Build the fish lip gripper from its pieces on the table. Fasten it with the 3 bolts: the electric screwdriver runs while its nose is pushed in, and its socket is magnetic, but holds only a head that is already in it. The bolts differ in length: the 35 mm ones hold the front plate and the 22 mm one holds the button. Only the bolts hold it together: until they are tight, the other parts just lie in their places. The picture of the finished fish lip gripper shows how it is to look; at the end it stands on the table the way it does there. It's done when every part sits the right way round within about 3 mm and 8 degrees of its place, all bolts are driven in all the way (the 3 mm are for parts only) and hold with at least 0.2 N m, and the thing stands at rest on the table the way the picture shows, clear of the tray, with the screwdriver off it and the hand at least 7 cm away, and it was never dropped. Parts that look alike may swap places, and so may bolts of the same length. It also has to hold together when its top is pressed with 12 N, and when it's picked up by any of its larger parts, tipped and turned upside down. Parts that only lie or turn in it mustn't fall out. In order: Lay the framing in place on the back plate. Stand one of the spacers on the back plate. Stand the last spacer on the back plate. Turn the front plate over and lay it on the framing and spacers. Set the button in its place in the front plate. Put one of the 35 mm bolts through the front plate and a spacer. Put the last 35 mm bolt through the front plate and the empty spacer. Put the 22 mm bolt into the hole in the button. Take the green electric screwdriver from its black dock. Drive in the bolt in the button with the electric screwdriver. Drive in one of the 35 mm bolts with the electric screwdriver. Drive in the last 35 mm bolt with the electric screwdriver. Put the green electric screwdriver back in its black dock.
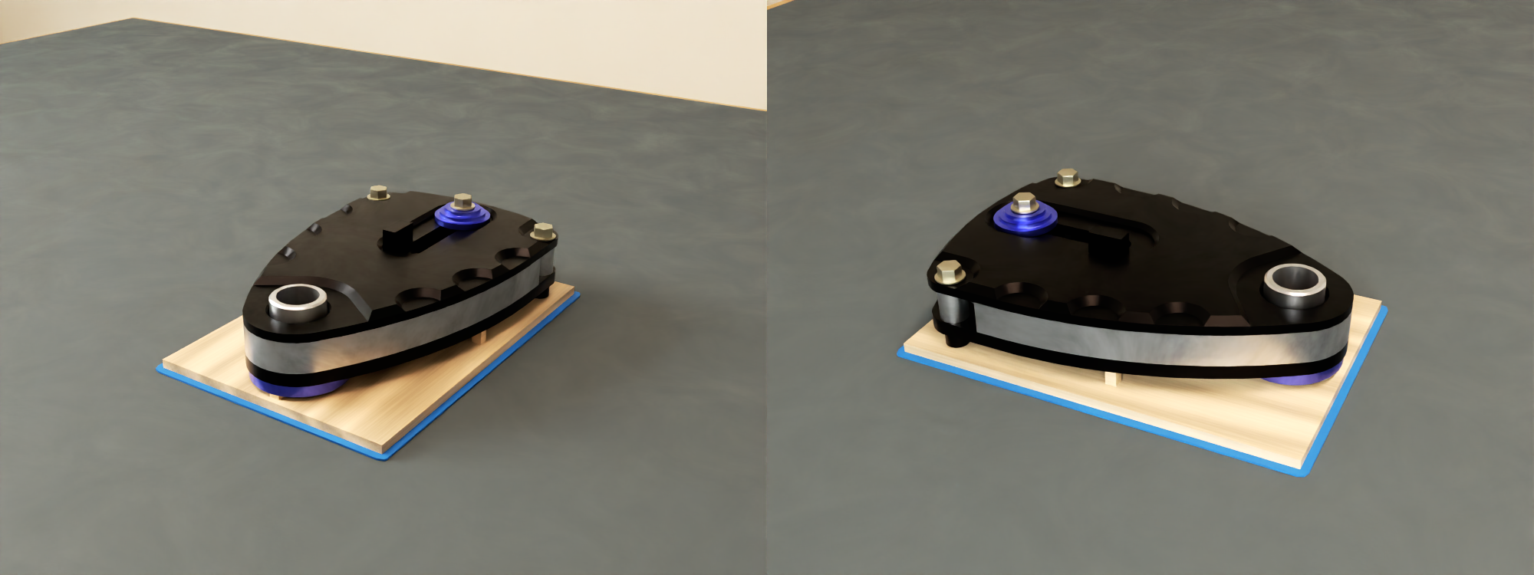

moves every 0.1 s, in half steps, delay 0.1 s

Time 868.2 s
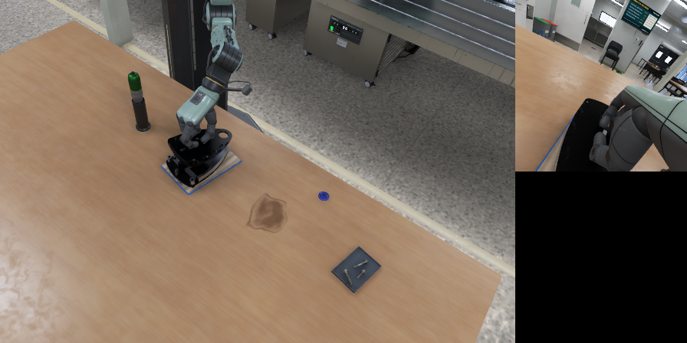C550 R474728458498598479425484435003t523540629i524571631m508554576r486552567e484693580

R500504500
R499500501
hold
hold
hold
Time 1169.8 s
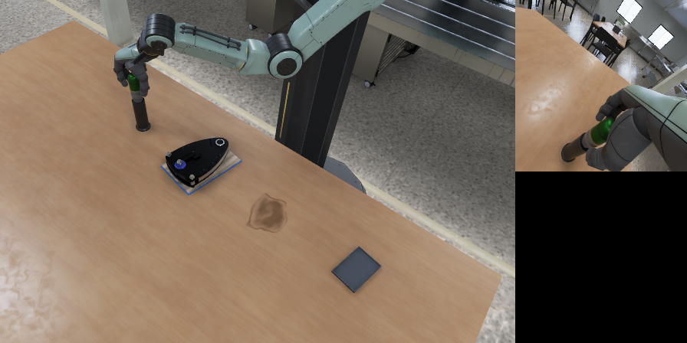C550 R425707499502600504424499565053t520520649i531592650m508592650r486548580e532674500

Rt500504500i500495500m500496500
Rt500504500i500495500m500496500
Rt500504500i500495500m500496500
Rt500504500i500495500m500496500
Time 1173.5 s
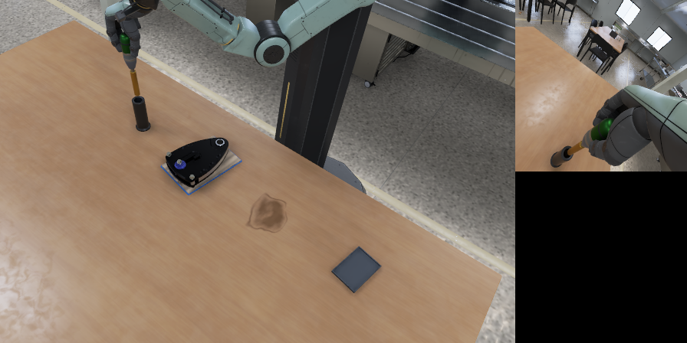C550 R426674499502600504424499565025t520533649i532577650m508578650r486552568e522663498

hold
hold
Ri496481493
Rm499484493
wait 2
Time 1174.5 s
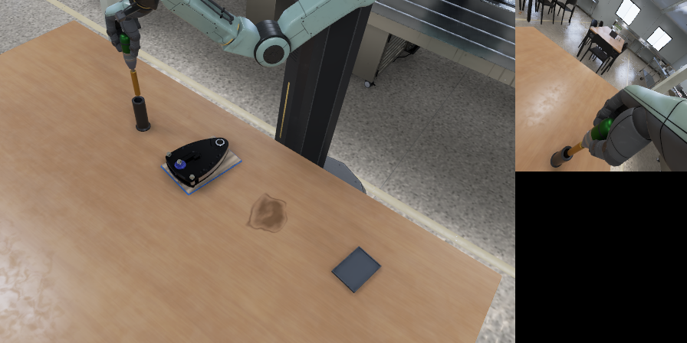C550 R426674499502600504424499565025t520533649i531577650m507578649r486552568e522663498

hold
hold
hold
hold
hold
hold
hold
hold
Rt503534488
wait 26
Rt502534488
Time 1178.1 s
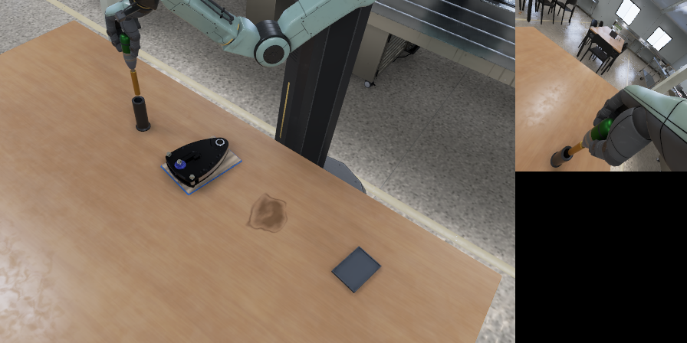C550 R426674499502600504424499565025t520533649i531577650m507578649r486552568e522663498

hold
Rt503534488
hold
hold
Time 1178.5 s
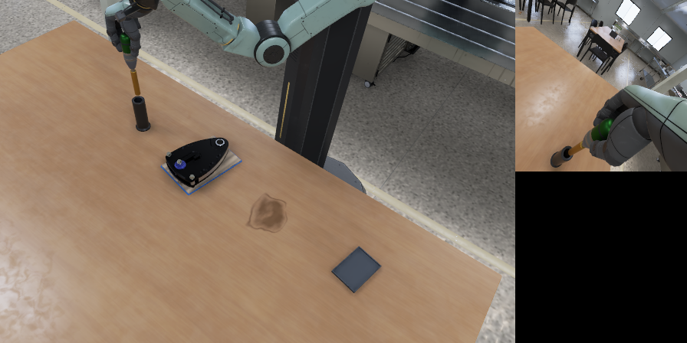C550 R426674499502600504424499565026t518533649i531577650m508578649r486552568e522663498

hold
hold
hold
Rt505534488
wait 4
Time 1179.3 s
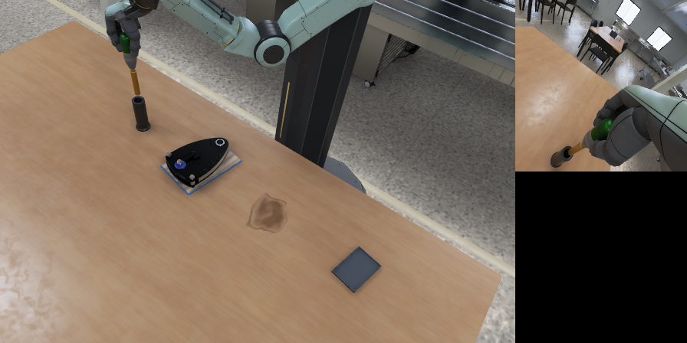C550 R426674499502600504424499565026t519533649i531577650m508578649r486552568e522663498

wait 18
R504498496500498500500t505534488
R510500487500494500500
R521504471500486500500
R533510451500478500500
R543514435500472500500
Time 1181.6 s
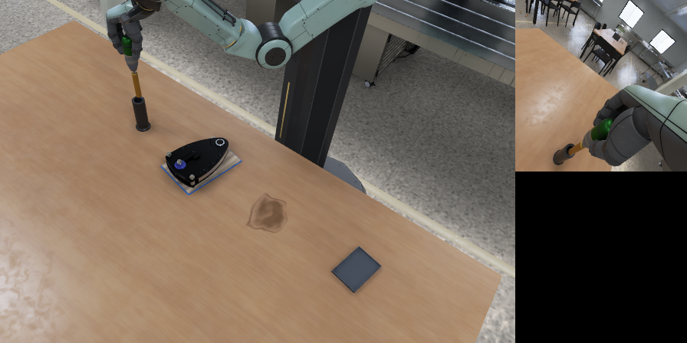C550 R429675494502600504419499558026t520533649i531577650m508578649r486552568e526667496

R549518427500468500500
R552522421499464499500
R552522421499464499500
R552522421500464500500
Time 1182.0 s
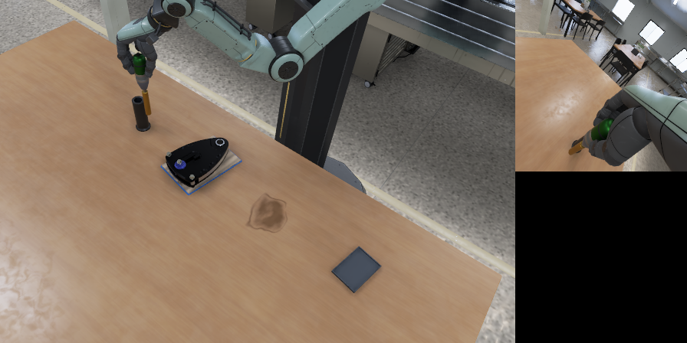C550 R439680478500600505407499536026t520533649i531577650m508578649r486552568e536674493

R552522421500464500500
R553524423499464499500
R550524426499466499500
R544524434499470499500t503534488
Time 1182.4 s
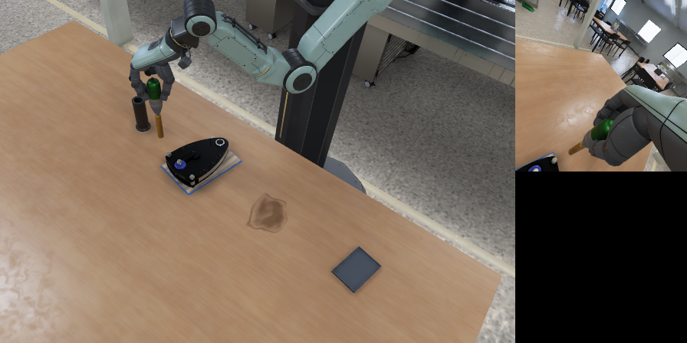C550 R450685460499600505400498509025t520533649i531577650m508578649r486552568e545680490

R534524447499474499500
R524520465499482499500
R513514482
R504508496500498500500
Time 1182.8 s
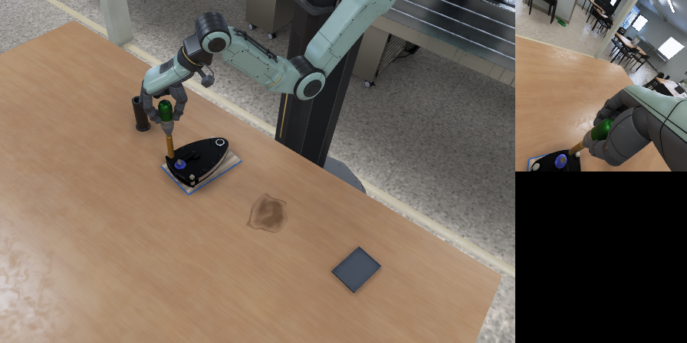C550 R457690449499600505400499493025t519533649i531577650m508578649r486552568e549683489

hold
hold
hold
hold
hold
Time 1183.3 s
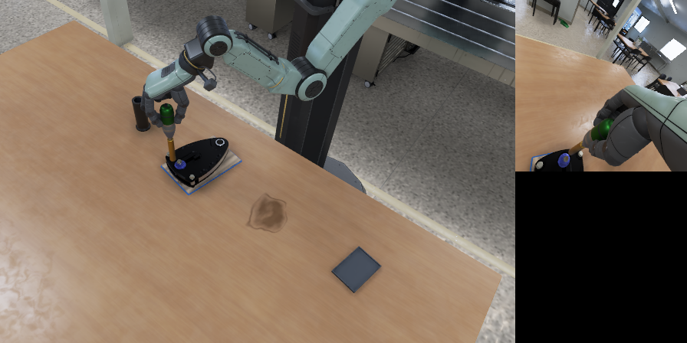C550 R457691449499600505400499492025t519533649i531577650m508578649r486552568e549683489

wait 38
Rt503534488
hold
hold
hold
hold
hold
R503500497
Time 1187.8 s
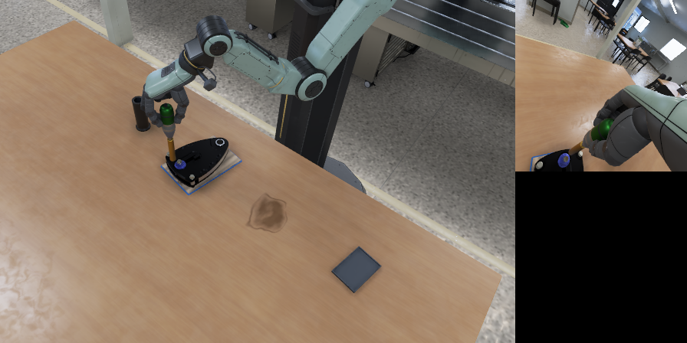C550 R457691449499600505400499492025t519533649i531577650m508578649r486552568e549683489

R503504494
R504506496
R506504497
hold
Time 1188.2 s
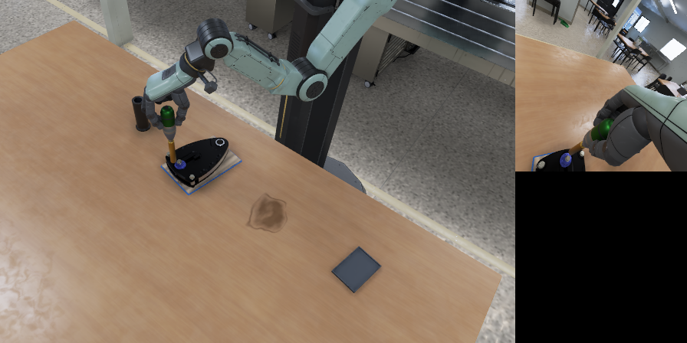C550 R457693448499600505400499492025t519533649i531577650m508578649r486552568e550684489

R504498499
R506498500
R507498501
R504496501
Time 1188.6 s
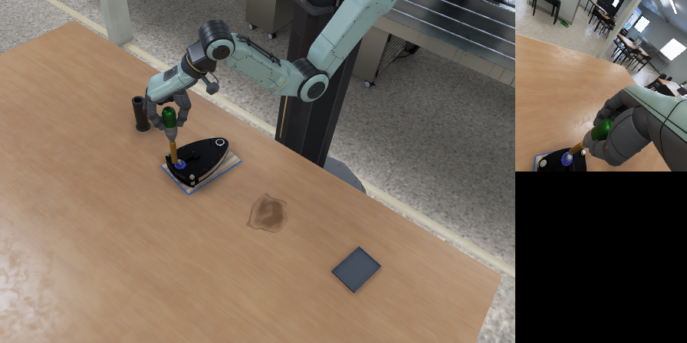C550 R458693448499600505400499492025t519533649i531577650m508578649r486552568e551684489

Ri497481493
hold
hold
R500494500
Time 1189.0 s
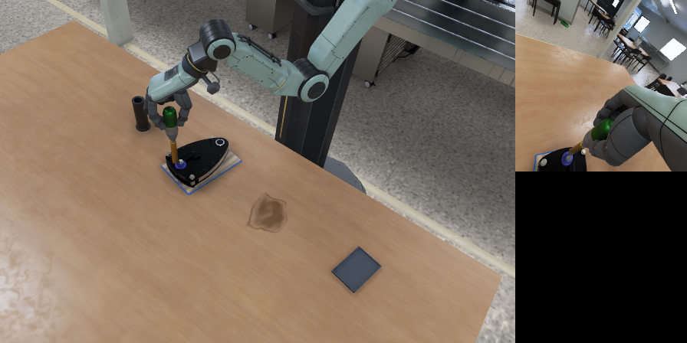C550 R459693448499600505400499492025t519533649i531577650m508578649r486552568e551684489

R501490501
R506490503
R511490503
R517494503
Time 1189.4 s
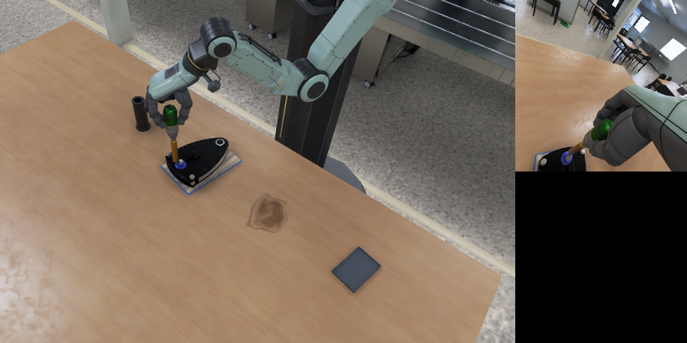C550 R460691449499600505400499492025t519533649i531577650m508578649r486552568e551684489

R518498504
R513498504
R504498501
hold
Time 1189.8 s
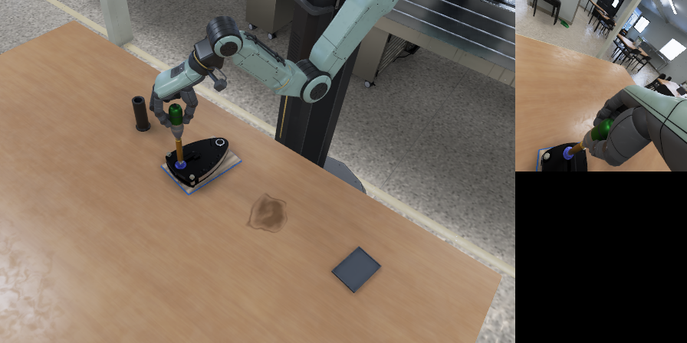C550 R462691449499600505400499492025t519533649i531577650m508578649r486552568e553685490

hold
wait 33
Rm500486494
hold
hold
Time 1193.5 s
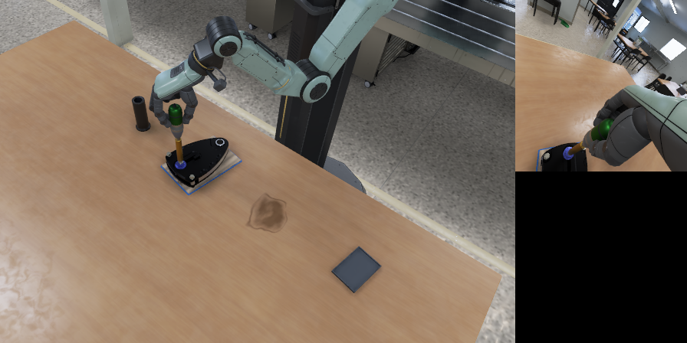C550 R462691449499600505400499492025t519533649i531577650m508578649r486552568e553685490

hold
hold
hold
hold
Rt504534487
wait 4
Rm500485494
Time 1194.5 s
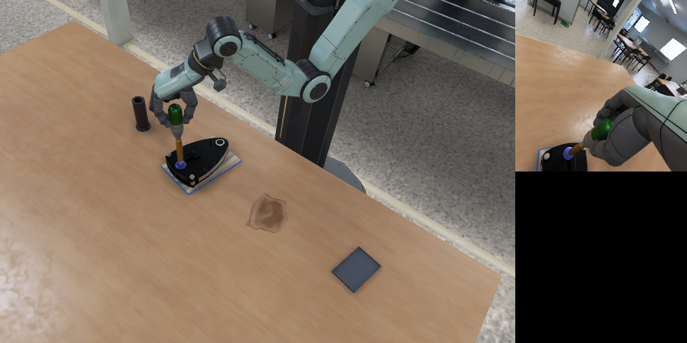C550 R462691449499600505400499492025t519533648i531577650m508578649r486552568e553685490

hold
hold
Rt505534488
hold
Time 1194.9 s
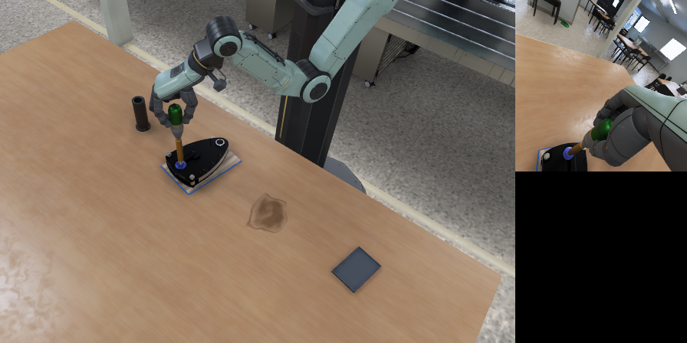C550 R462691449499600505400499492026t519533649i531577650m508578649r486552568e553685490

hold
Ri497480493
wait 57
R503496500
R506494503
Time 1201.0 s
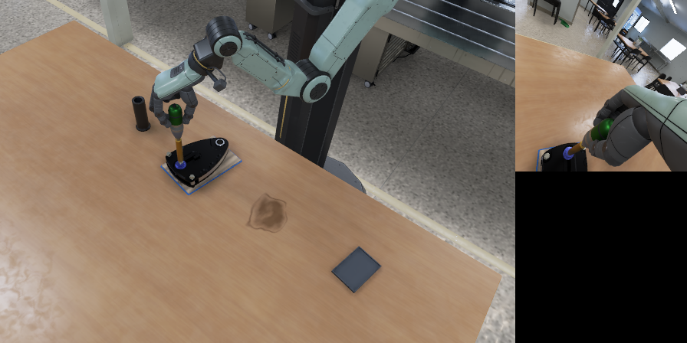C550 R462691449499600505400499492026t520533649i531577650m508578649r486552568e553685490

R508494506499500499500
R513494507
R514496509497500500500
R513500507
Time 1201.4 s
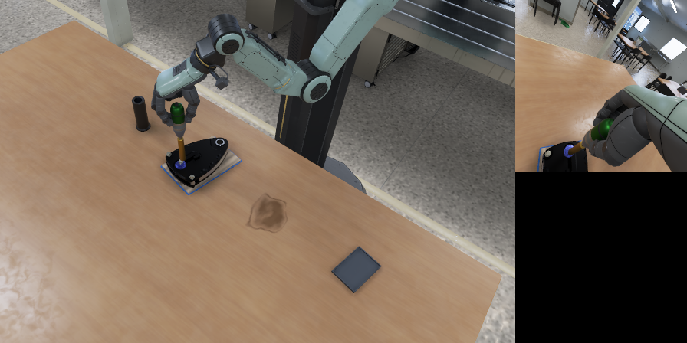C550 R464690450499600504400500492026t520533649i531577650m508578649r486552568e554686491

R511502506
R508504503
hold
R500500500
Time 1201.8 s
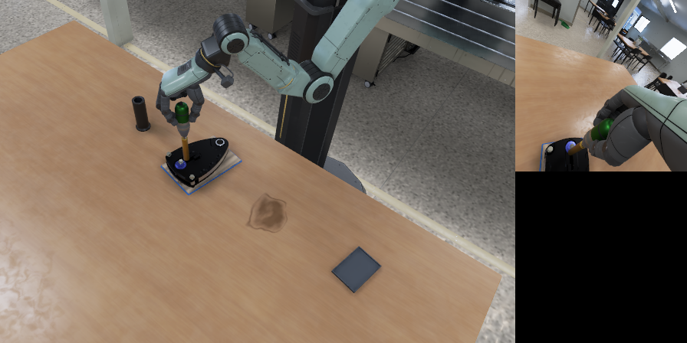C550 R466691451499600503400499492026t520533649i531577650m508578649r486552568e555687492

hold
hold
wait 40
Rt505534488
hold
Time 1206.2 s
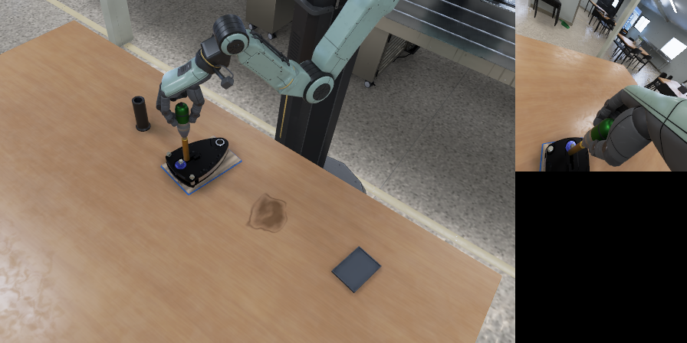C550 R466692451499600503400499492026t520533649i531577650m508578649r486552568e555687491

hold
hold
hold
hold
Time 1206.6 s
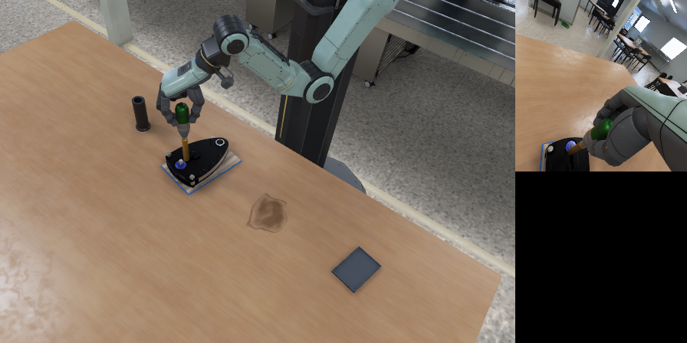C550 R466692451499600503400499492026t521533649i531577650m508578649r486552568e555687491

R500500500
R499502501t503534488
R499504501
R497502500
hold
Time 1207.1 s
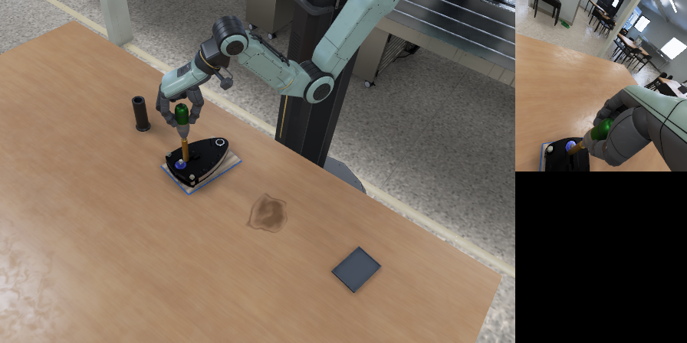C550 R466693451499600503400500492026t520533649i531577650m508578649r486552568e556687492

R496498499
hold
R497496500
R499496499
